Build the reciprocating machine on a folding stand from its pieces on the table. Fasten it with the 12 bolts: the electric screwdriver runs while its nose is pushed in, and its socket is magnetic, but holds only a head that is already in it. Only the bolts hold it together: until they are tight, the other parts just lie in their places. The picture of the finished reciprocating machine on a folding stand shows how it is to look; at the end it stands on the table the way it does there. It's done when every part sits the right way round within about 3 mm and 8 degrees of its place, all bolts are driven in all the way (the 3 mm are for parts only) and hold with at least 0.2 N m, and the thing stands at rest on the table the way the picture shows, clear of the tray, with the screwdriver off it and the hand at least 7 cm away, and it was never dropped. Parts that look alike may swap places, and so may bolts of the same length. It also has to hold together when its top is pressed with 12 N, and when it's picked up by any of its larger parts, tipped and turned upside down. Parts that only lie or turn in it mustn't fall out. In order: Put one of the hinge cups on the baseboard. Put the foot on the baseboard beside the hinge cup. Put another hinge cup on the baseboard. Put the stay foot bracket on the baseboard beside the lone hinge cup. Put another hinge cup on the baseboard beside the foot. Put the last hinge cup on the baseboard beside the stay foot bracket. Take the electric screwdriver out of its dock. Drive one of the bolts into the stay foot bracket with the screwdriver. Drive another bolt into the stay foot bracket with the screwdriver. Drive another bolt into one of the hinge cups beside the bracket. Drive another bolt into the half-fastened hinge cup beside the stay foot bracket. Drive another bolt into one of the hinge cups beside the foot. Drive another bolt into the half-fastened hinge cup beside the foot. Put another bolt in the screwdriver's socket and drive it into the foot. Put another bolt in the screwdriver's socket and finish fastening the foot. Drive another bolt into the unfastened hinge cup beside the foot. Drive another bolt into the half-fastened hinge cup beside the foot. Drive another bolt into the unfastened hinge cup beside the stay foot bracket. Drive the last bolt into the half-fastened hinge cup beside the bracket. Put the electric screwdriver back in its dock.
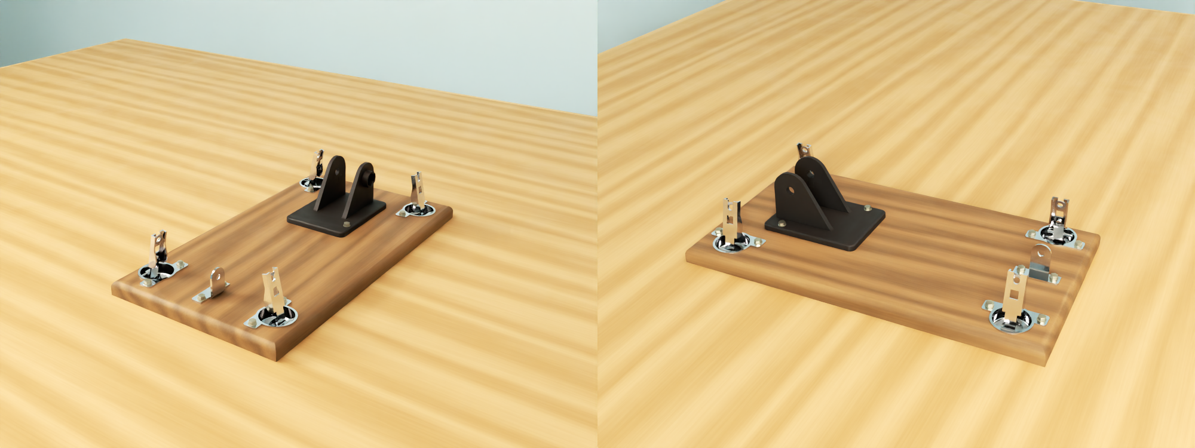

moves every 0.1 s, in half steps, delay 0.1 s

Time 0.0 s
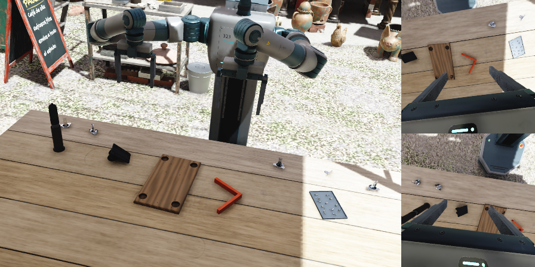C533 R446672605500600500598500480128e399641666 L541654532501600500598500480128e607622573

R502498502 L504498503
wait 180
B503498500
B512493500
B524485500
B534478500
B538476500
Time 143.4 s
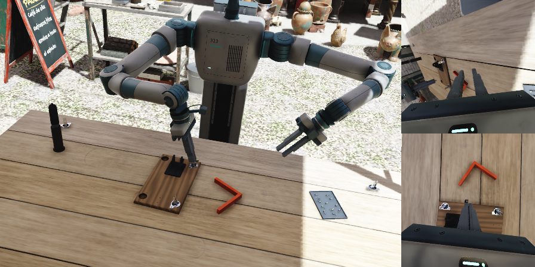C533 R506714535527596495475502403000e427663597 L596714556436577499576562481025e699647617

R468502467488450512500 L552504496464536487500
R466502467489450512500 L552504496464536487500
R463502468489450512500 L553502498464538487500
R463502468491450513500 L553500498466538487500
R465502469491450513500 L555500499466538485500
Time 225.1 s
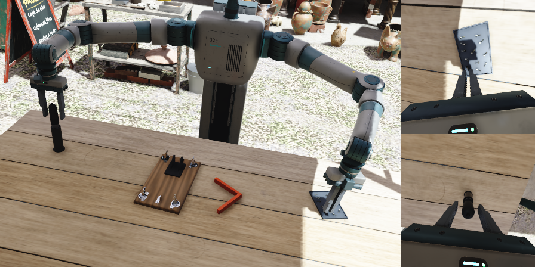C533 R366704584500600500402500520062e378644668 L632738502485599494599515507009e674651583

R502526500 L500518498500492502500
R502522500 L500516500
L500510500
R502506500 L500506502
hold
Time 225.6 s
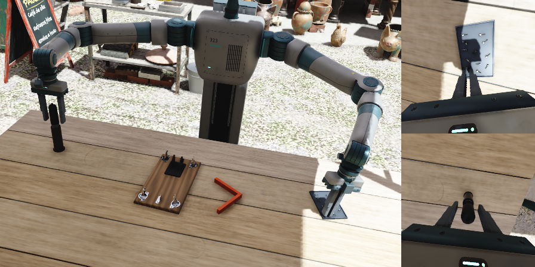C533 R366708583500600500402500520062e378645668 L632742501485599493598516512009e674653583

R500500500500500500460
R500498502500500500460
R500498502500500502460
R502498502500500502490
R502498502500500500490
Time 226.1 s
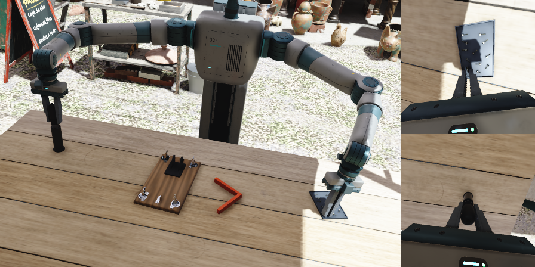C533 R366709583500600500402500520033e378645668 L632742501485599493598516512009e674653583

R502498502500500500490
hold
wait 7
L500500502500500500503
L500500502500500500503
L502500502500500500495
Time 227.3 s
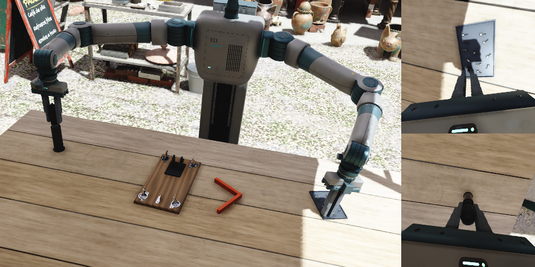C533 R366709583500600500402500520033e378645668 L632742501485599493598516512012e673653582

hold
L500500502
hold
hold
L502500500501500496500
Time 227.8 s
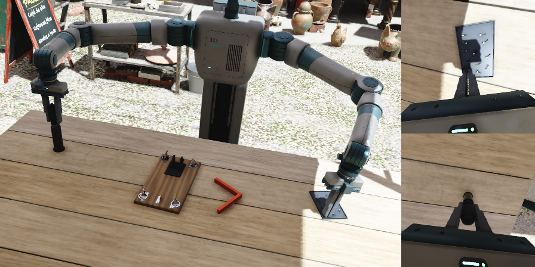C533 R366709583500600500402500520033e378645668 L632742502485599493598516512003e674653583

L500498502500500500500
hold
hold
hold
hold
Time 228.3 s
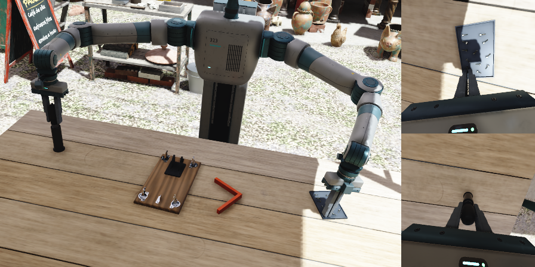C533 R366709583500600500402500520033e378645668 L632742501485599493598516512003e673653582

hold
hold
hold
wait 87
L504500501500500498500
L506502501499500494500
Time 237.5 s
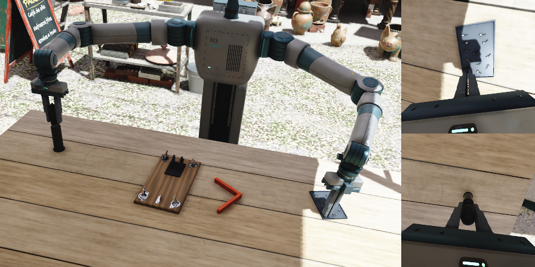C533 R366709583500600500402500520033e378645668 L632742501485599493598516512003e673653582

L506504501501500482500
L506504501504500470500
L504504501503500472500
hold
hold
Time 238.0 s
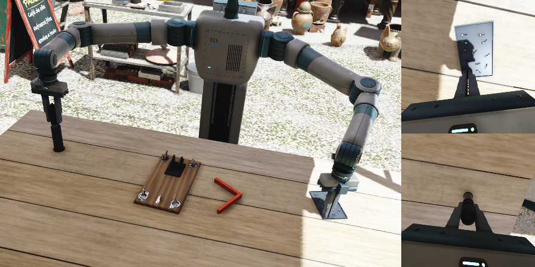C533 R366709583500600500402500520033e378645668 L632742501499600495599502512003e669652579

hold
hold
L502500502500500498495
hold
L502500502
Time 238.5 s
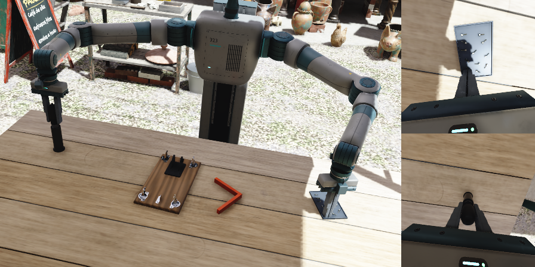C533 R366709583500600500402500520033e378645668 L633742501501600495599500513002e669651578

hold
hold
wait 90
R502494502 L502494500
R502486502 L500484502
R502470502 L491464506499494504500
